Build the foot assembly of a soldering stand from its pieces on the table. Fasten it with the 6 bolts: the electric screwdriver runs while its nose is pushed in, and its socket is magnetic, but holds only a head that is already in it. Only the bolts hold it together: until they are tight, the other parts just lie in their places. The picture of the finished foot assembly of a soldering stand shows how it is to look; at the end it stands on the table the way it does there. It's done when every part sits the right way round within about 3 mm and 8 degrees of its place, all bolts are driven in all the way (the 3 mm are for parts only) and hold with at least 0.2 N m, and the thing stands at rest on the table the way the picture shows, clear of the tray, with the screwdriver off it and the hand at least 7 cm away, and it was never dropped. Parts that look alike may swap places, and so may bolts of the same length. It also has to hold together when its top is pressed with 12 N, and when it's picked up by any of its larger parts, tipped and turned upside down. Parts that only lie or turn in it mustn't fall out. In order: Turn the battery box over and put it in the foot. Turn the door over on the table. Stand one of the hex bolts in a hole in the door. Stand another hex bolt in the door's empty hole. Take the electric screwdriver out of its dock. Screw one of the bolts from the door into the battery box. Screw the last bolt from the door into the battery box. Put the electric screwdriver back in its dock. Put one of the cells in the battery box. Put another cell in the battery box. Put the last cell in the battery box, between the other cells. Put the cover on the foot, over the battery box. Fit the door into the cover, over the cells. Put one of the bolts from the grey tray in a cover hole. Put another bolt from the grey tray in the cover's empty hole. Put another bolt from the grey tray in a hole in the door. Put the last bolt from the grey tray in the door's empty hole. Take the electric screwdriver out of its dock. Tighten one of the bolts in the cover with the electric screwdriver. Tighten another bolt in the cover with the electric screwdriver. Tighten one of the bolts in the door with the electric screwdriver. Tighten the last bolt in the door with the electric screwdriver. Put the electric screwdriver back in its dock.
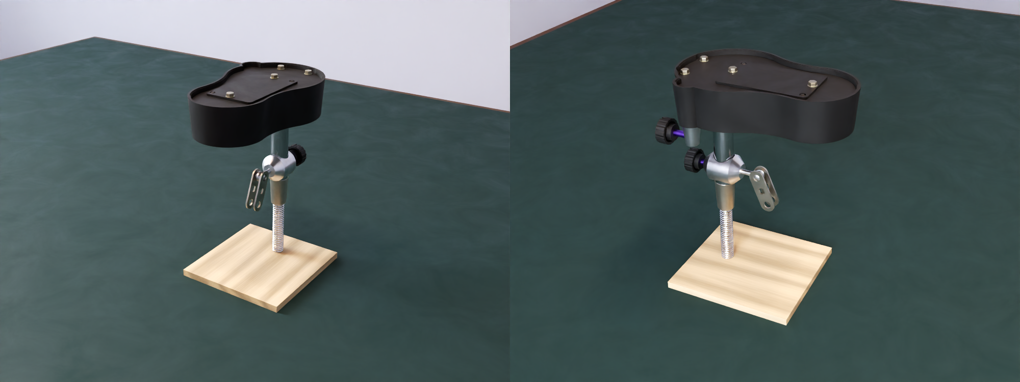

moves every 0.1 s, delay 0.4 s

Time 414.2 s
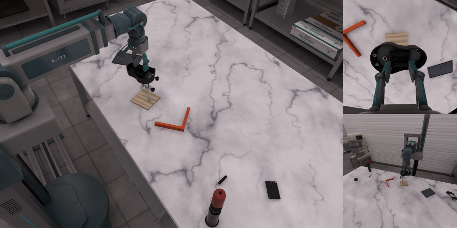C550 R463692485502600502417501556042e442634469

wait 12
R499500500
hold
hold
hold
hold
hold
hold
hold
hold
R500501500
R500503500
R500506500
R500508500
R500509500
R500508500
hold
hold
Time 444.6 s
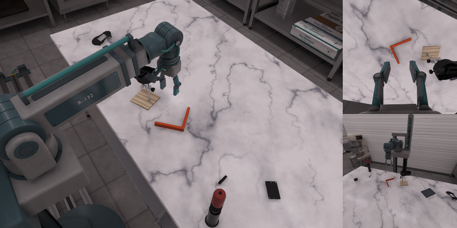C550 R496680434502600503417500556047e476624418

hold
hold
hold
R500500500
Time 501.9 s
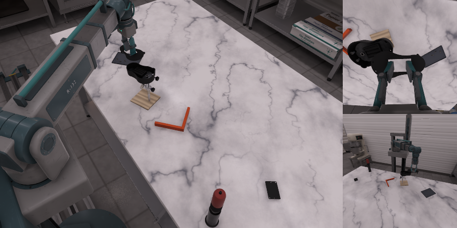C550 R453683497503600502428501570033e444626471

R506512491
R503511496
R502508499500499500500
hold
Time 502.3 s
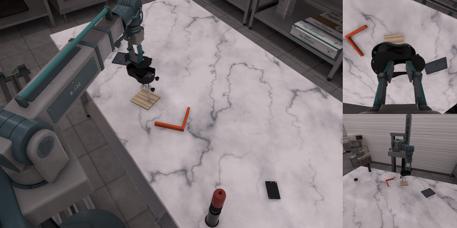C550 R460684484501600501418501557033e450627462

hold
R500500500
hold
hold
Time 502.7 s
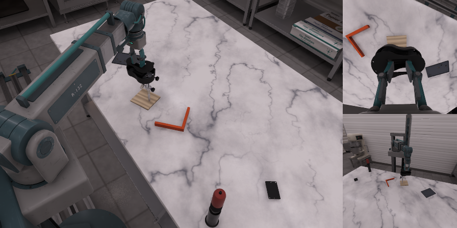C550 R461686483502600500417501556033e450629461

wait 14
R500503500
R500507500
R500511500
R500514500
R500514500
R500512500
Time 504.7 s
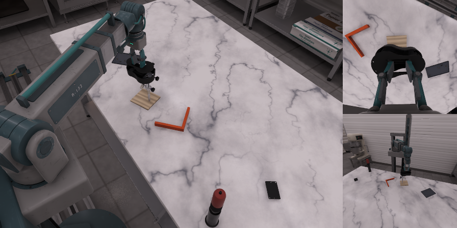C550 R461687483502600501417501556033e450630461

hold
R500504500
hold
hold
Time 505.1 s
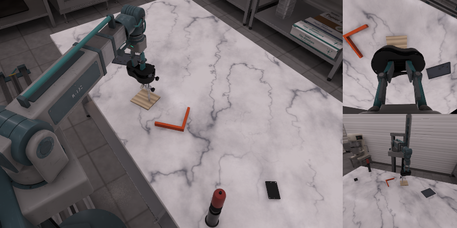C550 R461691483502600501417501556033e450633461

hold
hold
hold
hold
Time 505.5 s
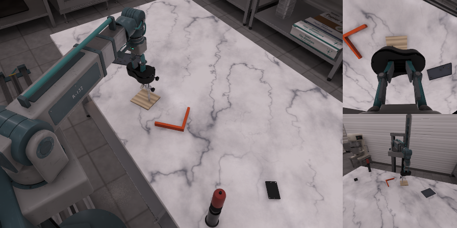C550 R461692483502600501417501556033e450634461

hold
hold
hold
R500500499501500501500
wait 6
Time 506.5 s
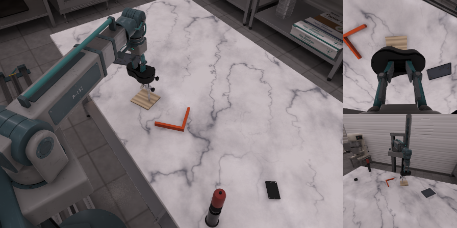C550 R461692483501600501417500556033e451634460

hold
hold
hold
R499500500500500499500
R499500500500500498500
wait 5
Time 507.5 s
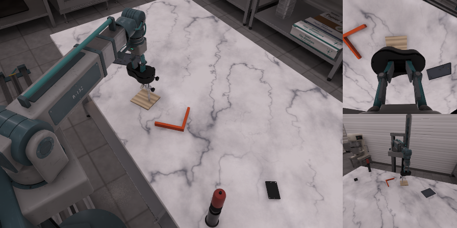C550 R461692483502600502417501556033e450634460

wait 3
R500502500
R500505500
R500508500
R500509500
R500507500
hold
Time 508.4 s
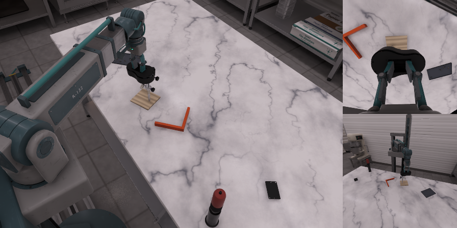C550 R461692483502600502417501556033e450635460

hold
hold
hold
hold
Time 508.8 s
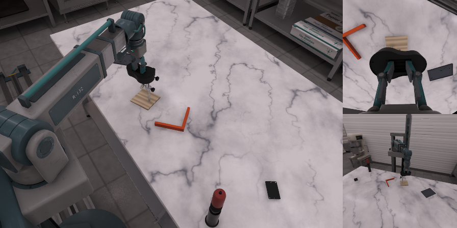C550 R461695483502600501417501556033e450636460

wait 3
R500500500500500500490
R500500500500500500490
R500500500500500500490
R500500500500500500492
hold
hold
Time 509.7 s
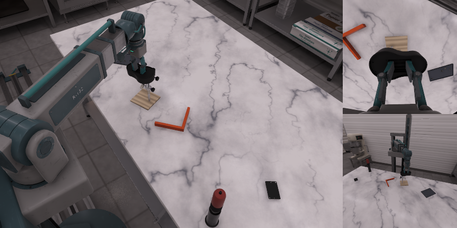C550 R461695483502600501417501556029e449637460

hold
hold
hold
hold
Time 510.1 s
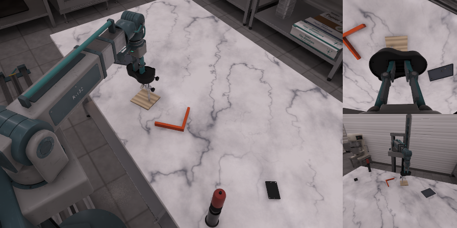C550 R461695483502600501417501556022e449637460

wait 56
R500499500
R500498500
R500496500
R500493500
R500490500
R500487500
R502486498500500500505
R505485495500501500500
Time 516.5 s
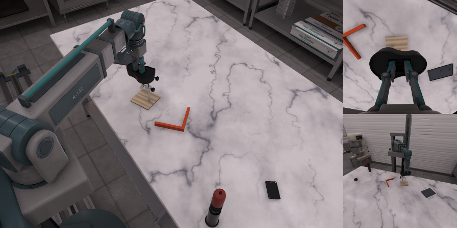C550 R461694483503600501417501556022e449636460

R512485489500503500519
R520486481500505500500
R528488473500507500523
R535490467500509500500
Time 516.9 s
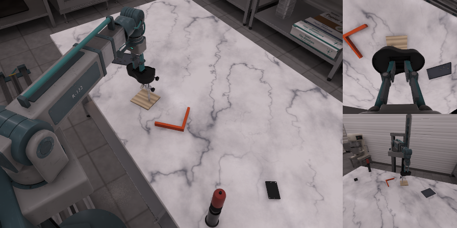C550 R461690483503600501417501556028e450632460

R541493462500511500521
R545497459500512500500
R548502457499512500507
R550508455499513500500
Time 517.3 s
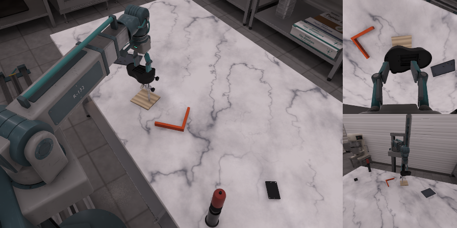C550 R469686476502600501421501561062e456629454

R551514454499513500500
R551517453500514500500
R551519452500514500500
R551520452500514499500
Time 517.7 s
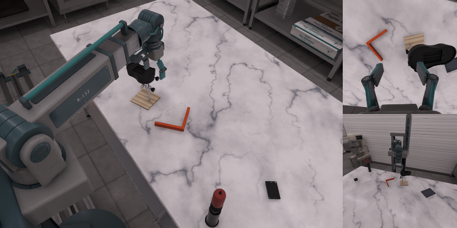C550 R483686463502600501429501571077e467629443

R551521451499514499500
R552521452499514499500
R553522451499514500500
R554522451500514500500
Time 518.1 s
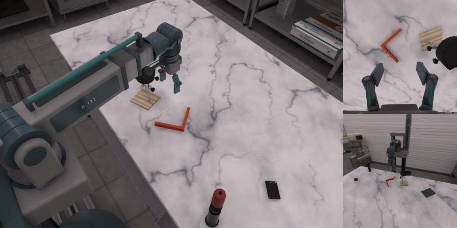C550 R498691448502600501441500580077e480633431

R555522451500513500500
R554523452500513500500
R553523452499513499500
R552522451499513499500
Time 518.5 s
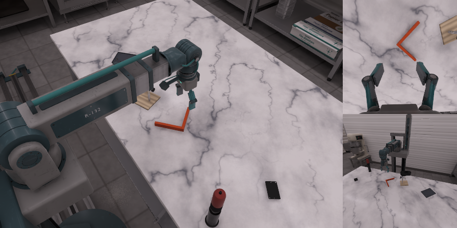C550 R514698434502600500453501588077e493639419

R552522450499512499500
R552521451500512500500
R552521451500511500500
R551521450500511500500
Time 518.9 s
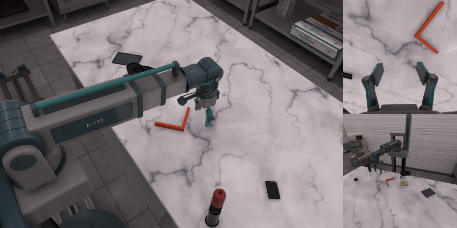C550 R530705419502600500466501594077e508645408

R552519450499511500500
R552519450499510500500
R553519451499510500500
R553520451500509500500
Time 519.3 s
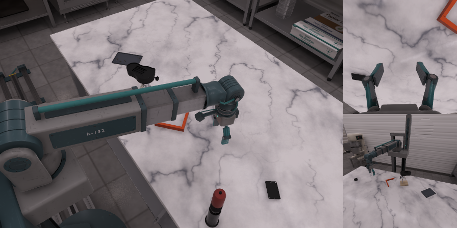C550 R546711404501600500477500597077e523650395

R554520451500509499500
R554521450500509499500
R554522451500509499500
R552523453499508500500
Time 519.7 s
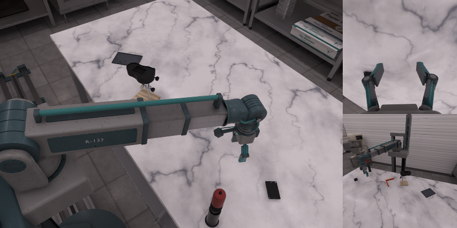C550 R564718387501600500489500599077e538656383

R546523457499507500500
R538521464499505500500
R527519473500504500500
R517515483
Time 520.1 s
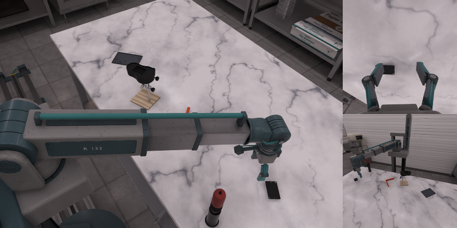C550 R578724374501600500497500600077e554662371

R509511491
hold
R501503499
hold
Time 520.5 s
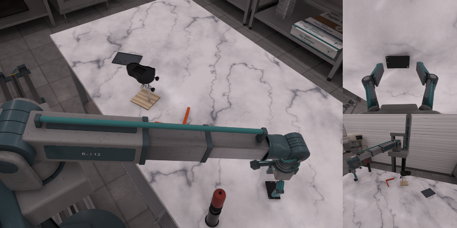C550 R588730364501600500502500600077e564667363

R500501500
hold
hold
hold
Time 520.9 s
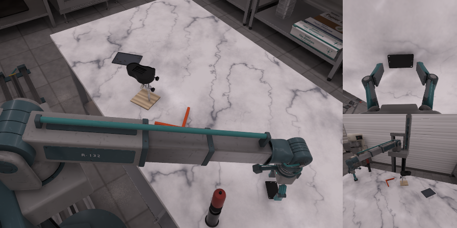C550 R589732363501600500503500600077e565668362

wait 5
R500502501
R500506501
R500511502
R500515502
R501516501
R501514501
R501510500
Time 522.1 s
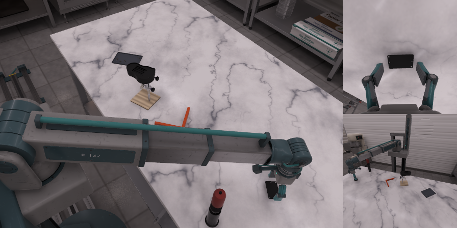C550 R589733363501600500503500600077e565670362

R500506500
R500503500
hold
hold
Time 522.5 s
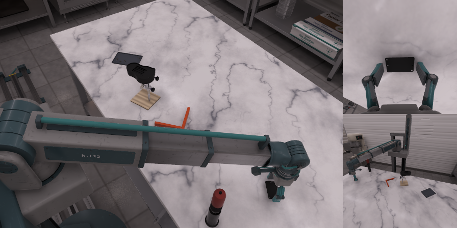C550 R589737364501600500503500600077e565674362

hold
hold
hold
hold
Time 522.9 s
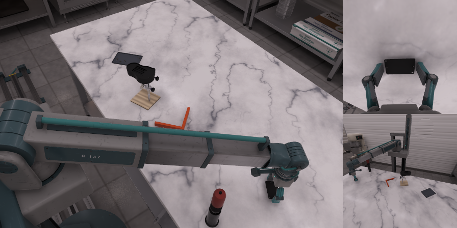C550 R590738364501600500503500600077e565674362

hold
hold
R500500501500500500489
hold
hold
R500500500
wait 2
R500500500500500500495
hold
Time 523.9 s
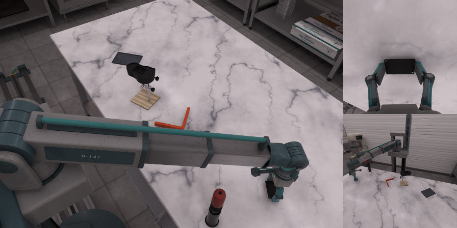C550 R590738364501600500503500600069e565674363

hold
hold
hold
hold
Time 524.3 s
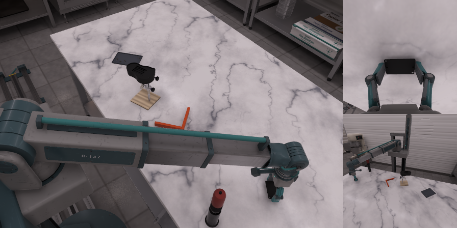C550 R590738364501600500503500600069e565674363

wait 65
R500499500
R500498500
R500496499
R500494499
R499491500
R496488504
R491485510500499500500
R481483518500498500500
R472482526500496500500
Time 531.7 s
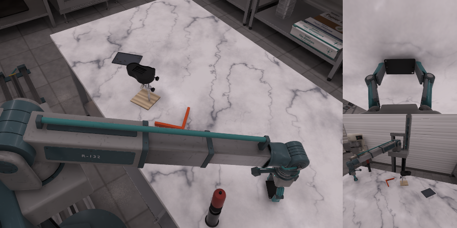C550 R589736364501600500503500600069e565673362

R463481534500495500500
R457479540500493500500
R453479544500492500500
R451479545500492500500
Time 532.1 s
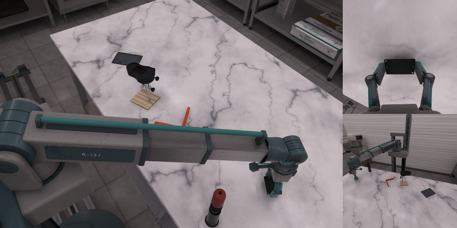C550 R585732368501600499501501600069e561669366

R450479545500492500500
R449479545501491500500
R450478545501491501500
R450478545501490501500
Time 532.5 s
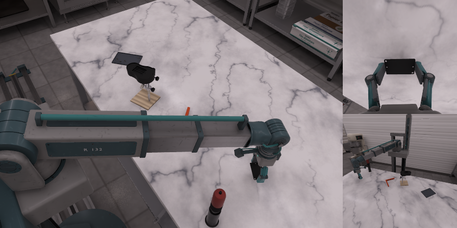C550 R570725382502600499492501600069e547663377

R450478546500490501500
R449478547500490500500
R448476547500490500500
R448476547500489500500
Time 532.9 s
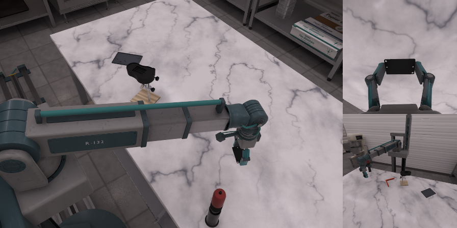C550 R555718396501600500483501598069e533657388

R448477546501489501500
R448479545501488501500
R449478545501488501500
R450478545500488500500
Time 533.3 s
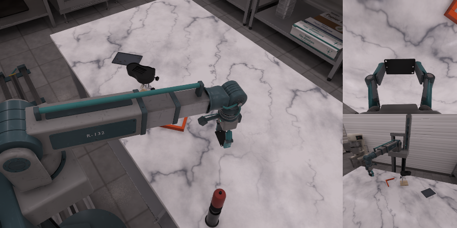C550 R541712409502600499473501596069e518651400

R450479546500487500500
R450480546500487500500
R448480546501487501500
R447480546501487501500
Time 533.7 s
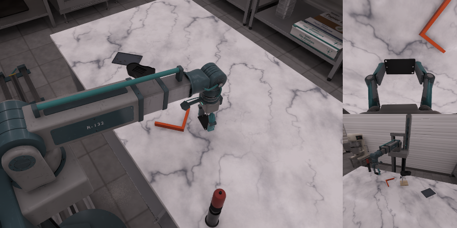C550 R526705423501600500461501592069e504645411

R447479546501487501500
R447478546500487500500
R448478547500486500500
R448479547500486500500
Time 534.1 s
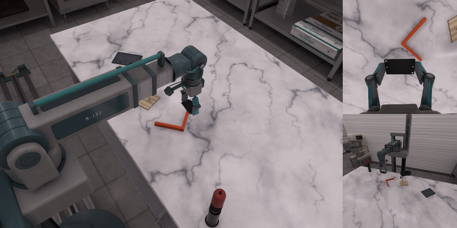C550 R510699437502600500449501586069e490640422

R449480546500486501500
R449482546501487501500
R449485546501487501500
R448489547501487501500
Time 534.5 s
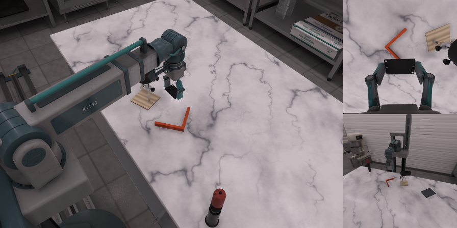C550 R494692452502600500437501578069e477634434

R448493547500487500500
R451497545500487500500
R456503540500488500500
R464508533500491501500
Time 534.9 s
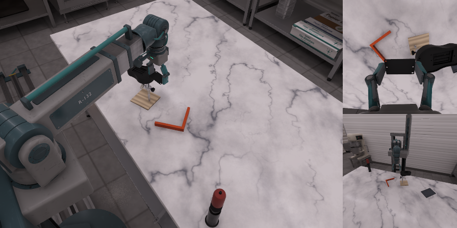C550 R479687466501600500427501568069e464630446

R475513524501494501500
R484515515501496501500
R492514508
R496512504
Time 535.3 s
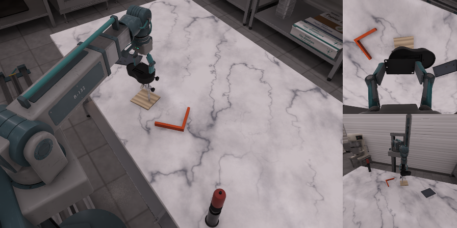C550 R464688480502600500418501558069e453630457

hold
R500504501
hold
hold
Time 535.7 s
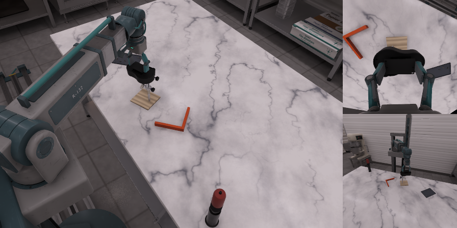C550 R461691483501600501417500556069e450634460

hold
hold
hold
hold
hold
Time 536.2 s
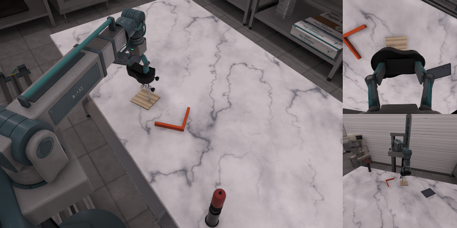C550 R461692483501600501417500556069e450634460

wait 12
R501500501500500501500
hold
hold
hold
hold
hold
hold
hold
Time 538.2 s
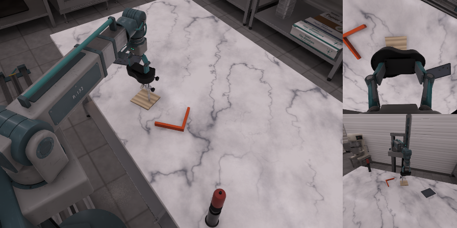C550 R461692483500600501417499556069e451634461

R500501500
R500503500
R500506500
R500509500
R500510500
R500510500
R500507500
R500500500
hold
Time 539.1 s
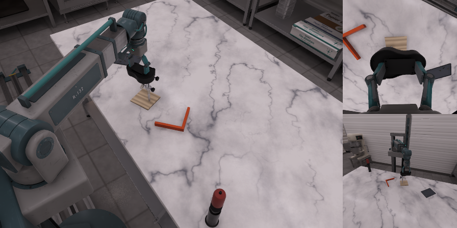C550 R461694483500600501417499556069e451636461

hold
hold
hold
hold
